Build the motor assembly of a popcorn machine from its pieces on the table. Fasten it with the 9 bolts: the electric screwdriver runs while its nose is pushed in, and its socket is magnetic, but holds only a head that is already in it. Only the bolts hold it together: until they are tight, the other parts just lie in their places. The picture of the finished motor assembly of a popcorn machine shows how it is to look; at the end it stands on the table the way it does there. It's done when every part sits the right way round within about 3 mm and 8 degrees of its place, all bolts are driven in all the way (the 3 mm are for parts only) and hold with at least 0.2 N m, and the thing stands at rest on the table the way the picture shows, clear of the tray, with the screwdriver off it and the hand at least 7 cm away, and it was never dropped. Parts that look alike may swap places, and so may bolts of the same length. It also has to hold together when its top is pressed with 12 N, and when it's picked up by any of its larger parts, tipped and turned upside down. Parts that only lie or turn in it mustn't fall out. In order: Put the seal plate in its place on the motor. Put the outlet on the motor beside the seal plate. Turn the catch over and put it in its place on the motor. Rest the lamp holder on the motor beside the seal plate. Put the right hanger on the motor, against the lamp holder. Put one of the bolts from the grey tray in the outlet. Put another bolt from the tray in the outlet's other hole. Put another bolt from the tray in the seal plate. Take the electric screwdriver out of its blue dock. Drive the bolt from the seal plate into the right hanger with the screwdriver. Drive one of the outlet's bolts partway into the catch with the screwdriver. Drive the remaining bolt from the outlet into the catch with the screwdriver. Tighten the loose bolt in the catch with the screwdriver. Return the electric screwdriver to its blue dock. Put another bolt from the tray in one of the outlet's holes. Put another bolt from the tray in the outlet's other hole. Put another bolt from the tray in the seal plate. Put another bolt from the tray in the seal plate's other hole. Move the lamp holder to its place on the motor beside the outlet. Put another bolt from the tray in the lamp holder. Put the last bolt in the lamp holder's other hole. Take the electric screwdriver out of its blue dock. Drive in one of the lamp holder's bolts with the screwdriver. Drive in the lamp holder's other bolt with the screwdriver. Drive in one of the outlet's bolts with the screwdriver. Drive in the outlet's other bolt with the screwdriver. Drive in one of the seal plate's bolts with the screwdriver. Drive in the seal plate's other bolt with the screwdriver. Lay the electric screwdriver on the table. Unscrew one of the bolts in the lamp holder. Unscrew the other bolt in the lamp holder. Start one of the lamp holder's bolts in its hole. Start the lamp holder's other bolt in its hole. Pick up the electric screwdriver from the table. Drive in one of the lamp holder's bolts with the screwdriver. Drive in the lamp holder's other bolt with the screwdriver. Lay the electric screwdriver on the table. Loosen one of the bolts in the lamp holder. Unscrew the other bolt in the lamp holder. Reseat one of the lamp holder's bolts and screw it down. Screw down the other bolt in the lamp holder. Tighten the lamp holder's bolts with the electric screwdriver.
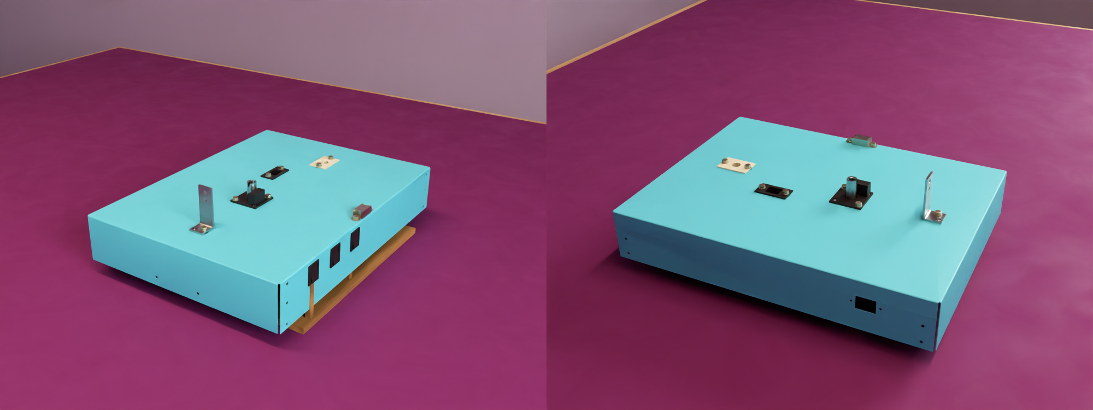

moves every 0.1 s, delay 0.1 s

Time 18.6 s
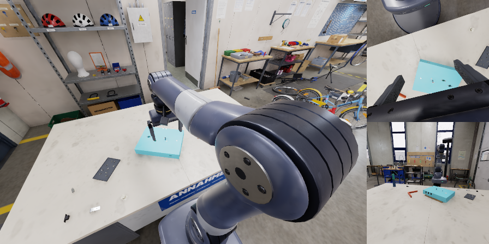C542 R484600340500600499408500460110e525529268 E476541

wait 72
E504503
E523516
E549534
E568547
E566545
E545530
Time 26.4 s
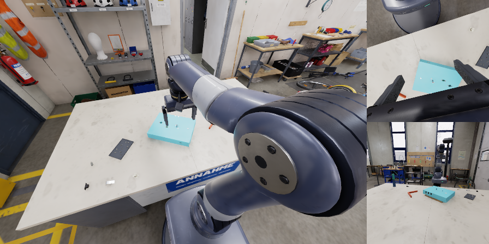C547 R497598343500600499404500471110e529527266 E487550

hold
hold
hold
hold
hold
hold
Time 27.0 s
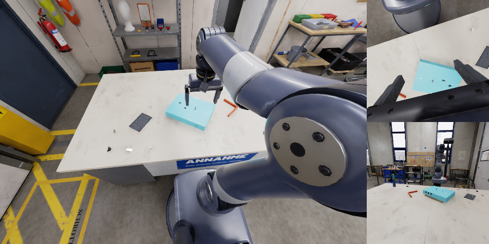C554 R518597347500600499401500490110e535525265 E494554

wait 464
R501498500
R501491500e500491500
R500482500e500482500
R500477500e500475500
R501475500e500473500
R501475500e500472500
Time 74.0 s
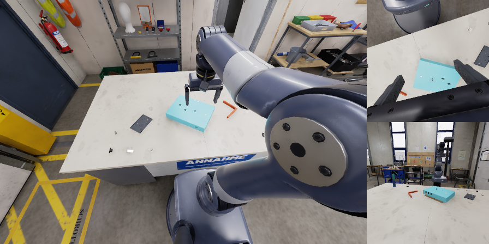C555 R518593344500600499400500490110e534521262 E494554

R500479499e500475500
R500486499e500481500
hold
hold
hold
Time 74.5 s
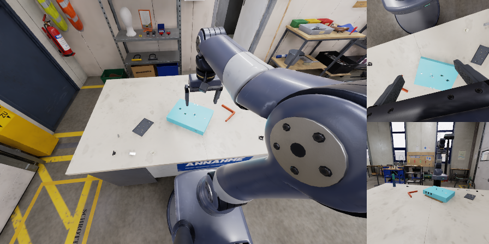C555 R518595339500600499401500490110e534524258 E494554

hold
R501499500
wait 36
R500497500
R500488500
R504483501500500500493
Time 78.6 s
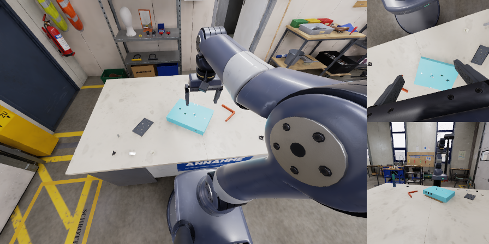C555 R518594339500600499401500490110e534524258 E494554

R518496503500501500500
R532514505500503500480
R540523505500503500500
R543525505500503500480
R543526505500504500500
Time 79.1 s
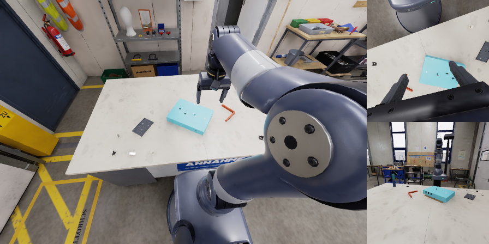C555 R532597342499600499400499494085e534523259 E494554

R542527505500504499479
R541531505500504499500
R540533505500504499482
R540533505501504499500
R542532505501504500487
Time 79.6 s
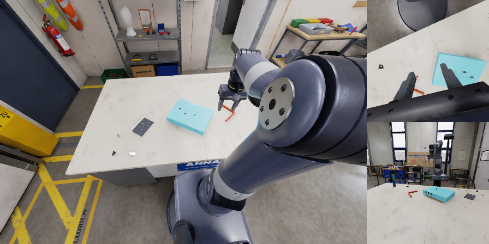C555 R554614344499600499400499501048e536524270 E494554

R544532505500504500500
R544532504500504499495
R542530504500505499500
R541529505500505499500
R541530505500504499500
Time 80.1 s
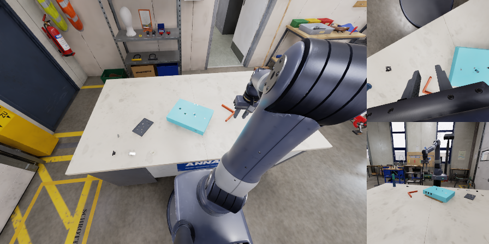C555 R575630346498600499400499509034e544527282 E494554

R539531503500504499500
R540530503501505499500
R542530505501505499500
R540529506500504499500
R540531506500504500500
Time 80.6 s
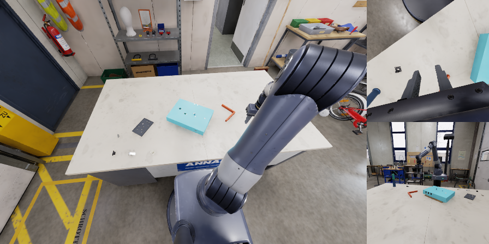C555 R600648349499600500402499518034e563537298 E494554

R537530505500504500500
R536529504500504499500
R535530504501504499500
R535531504501504499500
R537533505500504499500
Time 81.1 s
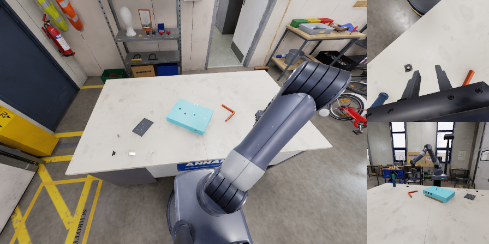C555 R618664352499600500403499525034e576548306 E494554

R537534506500503500500
R533531506500503500500
R528527504501503499500
R523524503501502499500
R518520503
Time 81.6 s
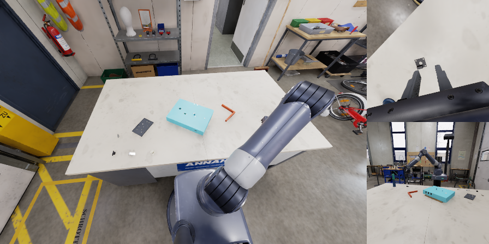C555 R637681355499600500405499531034e591566312 E494554

R511517502500501499500
R505514500
R501508500
hold
hold
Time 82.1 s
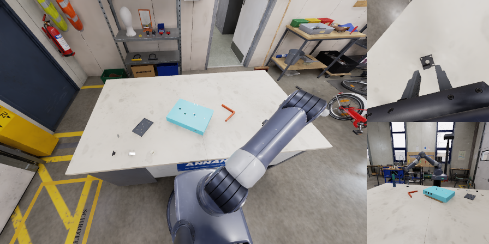C555 R643690356499600500406499533034e595575314 E494554

hold
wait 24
R501501500
R501503500
R501504500
R502504500
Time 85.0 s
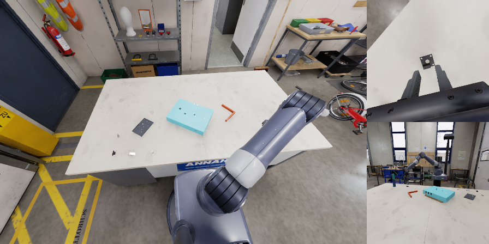C555 R643691356499600500406499533034e596576315 E494554

R502504501
R501504501
R500504501
R500504500
R500504500
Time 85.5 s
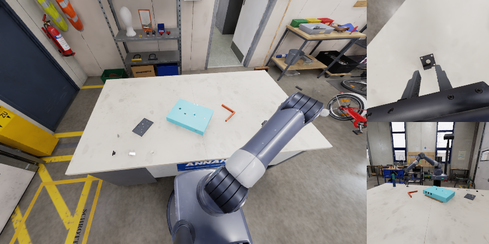C555 R644694357499600500406499533034e597579315 E494554

R500504500
R500504500
R500504499
R500504499
R500503499
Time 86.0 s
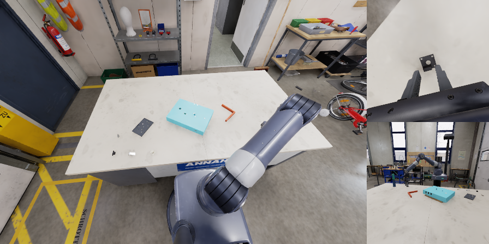C555 R644697357499600500406499533034e597581316 E494554

R500503500
R499504500
hold
R499500499
hold
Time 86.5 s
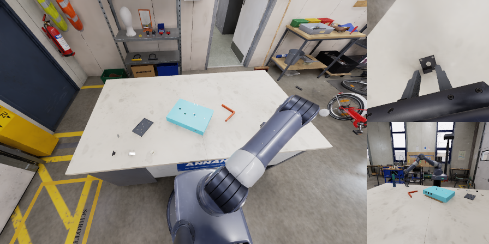C555 R644699357499600500406499533034e598582316 E494554

hold
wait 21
R499499500501500500494
hold
R500499499500500500494
hold
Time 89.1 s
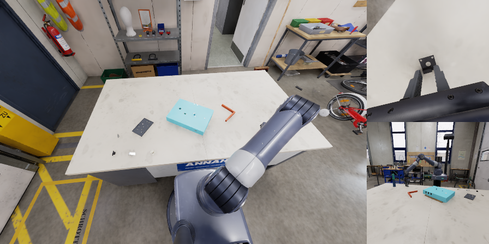C555 R644699357499600500406499533024e598582316 E494554

R499500499500500499494
hold
R499499500500500500494
R500499500
hold
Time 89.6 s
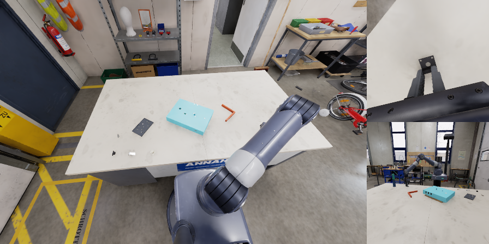C555 R644699357500600500406500533017e598582316 E494554

hold
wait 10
R498496500
R496487501
R489481504
R475483508499501501500
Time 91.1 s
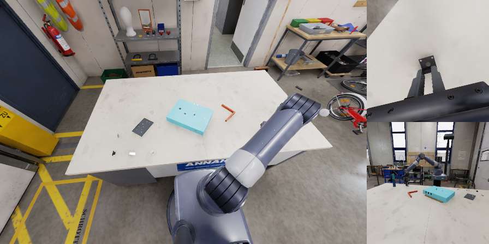C555 R642694358500600500406500533017e596578316 E494554

R462486512499501502500
R456485513499501503500
R453483513499501503500
R454484514499501503500
R453486516498502503500
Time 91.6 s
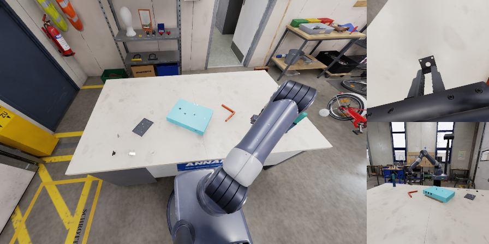C555 R619686365496600498406497535017e583567320 E494554

R454488516498502503500
R452488516499502503500
R452488513499501503500
R452488512498501503500
R452489513498502504500
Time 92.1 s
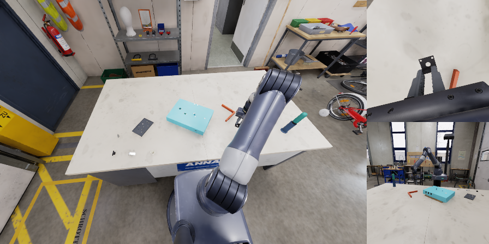C555 R593680373491599495408493538017e569561324 E494554

R451491515499502504500
R452494516499502503500
R452494517499502503500
R453493517499501503500
R452492517499501503500
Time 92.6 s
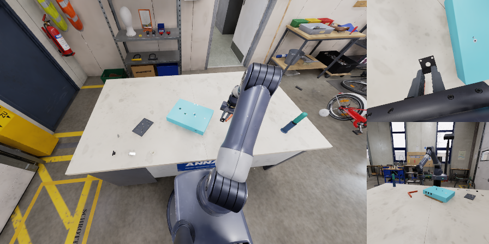C555 R566676383485599493410489541017e556559329 E494554

R451491517498502503500
R451491516498502504500
R451494515499501504500
R452496515499501503500
R455496515499501502500
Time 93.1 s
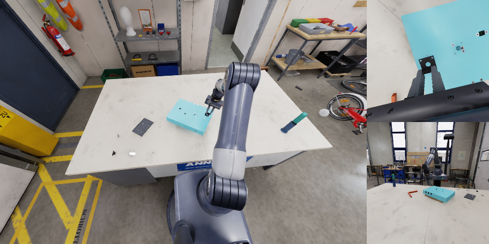C555 R542672391480597490411486544017e546560332 E494554

R461497512500501502500
R468499509500501502500
R475502507
R486507503500501501500
R495509501
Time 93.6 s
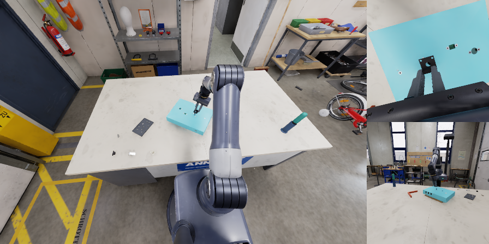C555 R524673397478597489412485546017e536563336 E494554

hold
hold
hold
R500500499
hold
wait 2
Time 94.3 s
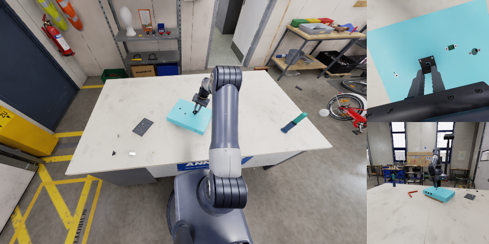C555 R523675397477597490413484546017e535565337 E494554

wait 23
R501500501
R502502502501500500500
R503503502
R502503501501500500500
R501503500
R501502500
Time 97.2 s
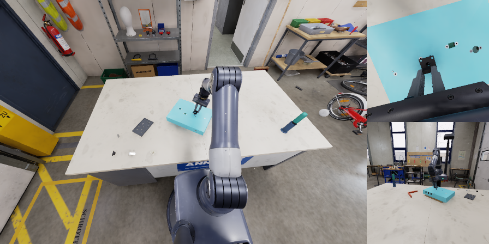C554 R527674401477597490412484545017e539564341 E494554

R500501500
R500501500
hold
R499500499
R498500499
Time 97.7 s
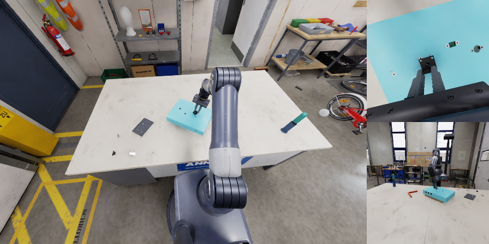C554 R527675402477597490412484545017e539564341 E494554

hold
R499500500500500499500
R499500499501500498500
R499500498503500496500
R499500498505500492500
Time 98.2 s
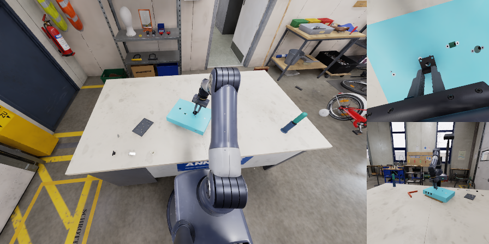C555 R523678399479597491412485546017e535567338 E494554

R499500499505500488500
R499500498505500487500
R500500499500500502500
hold
hold
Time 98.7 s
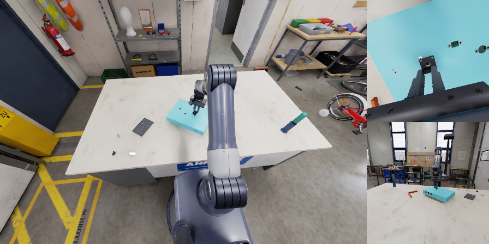C555 R523677399492600497411494545017e531563336 E494554

hold
hold
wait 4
R501499500499500501500
R501495501497500507500
R502491501496500512500
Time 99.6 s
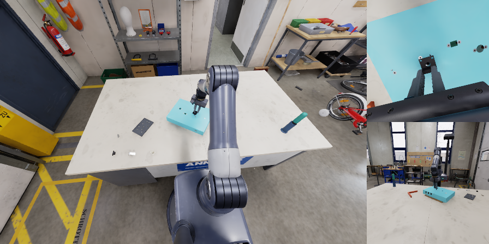C555 R523677399484599494411489545017e533565337 E494554

R502493500496500511500
R501497500496500509500
R501499499496500508500
R501499498497500507500
hold
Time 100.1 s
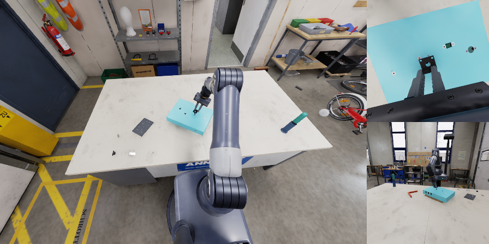C554 R527672402468594487414477545017e542566342 E494554

hold
hold
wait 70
R500496499
R500489499499500499500
R500486499498499494500
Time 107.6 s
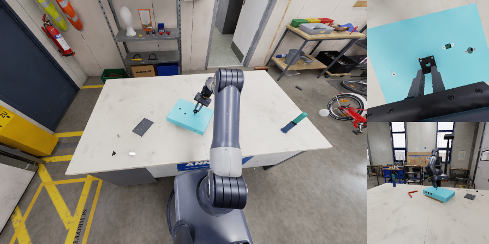C554 R527671402467594486414477545017e542565342 E494554

R499491499496498485500
R498497498495498479500
R499501497495498477500
R499503497496498481500
R499507498497498489500
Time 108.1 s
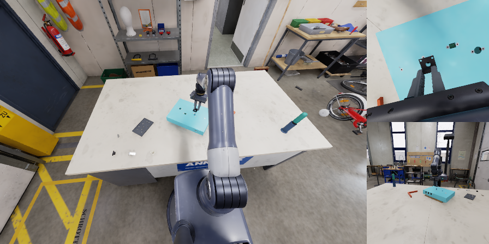C554 R526668401495598479410505543017e533566342 E494554

R500508499499499496500
R500505499
hold
hold
hold
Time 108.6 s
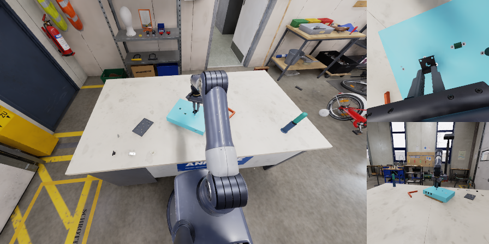C554 R526671401506597477410515542017e530569343 E494554

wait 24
R501501499
R502503500
R502505500
R501505500
R501504499
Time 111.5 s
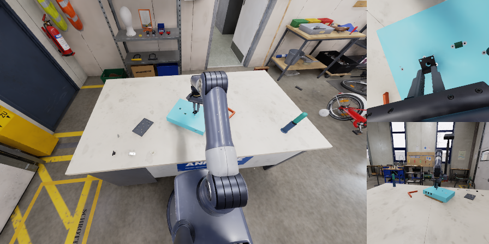C554 R526673401505597477410515542017e530570344 E494554

R501503499
hold
R500500499
R500500499
R501500498
R501500497
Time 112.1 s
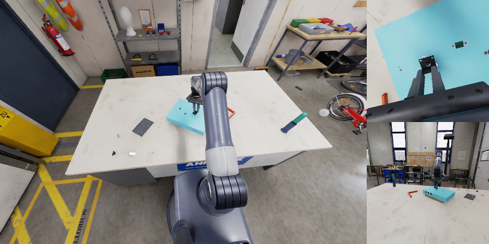C554 R526674401505597477410515542017e530571344 E494554

R500500497
hold
R501501498500500500500
R502501498503500501500
R502500498507500502500
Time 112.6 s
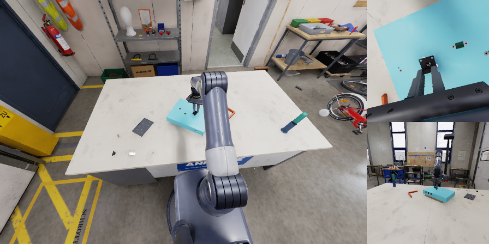C554 R526675401505597478410514542017e530570344 E494554

R501499498511500502500
R501499498513500503500
R501499498513500503500
R501500498508500502500
R501501499
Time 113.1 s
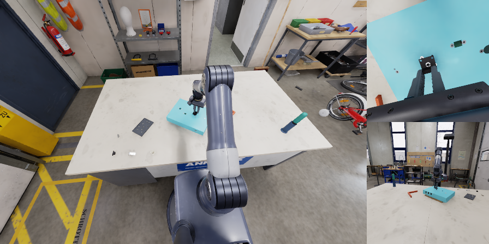C554 R526675401500600498410501544017e532560339 E494554

R501502499
R501502499
R501503499
R501504499
R501503499
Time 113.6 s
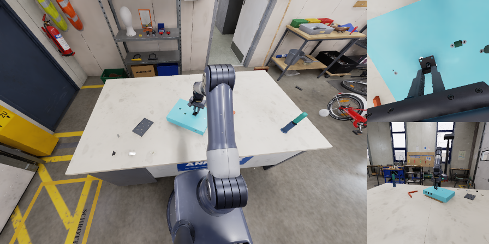C555 R524680398499600500411499545017e528564336 E494554

R501503498
R501503498
R501503499
R500503499
R500502499
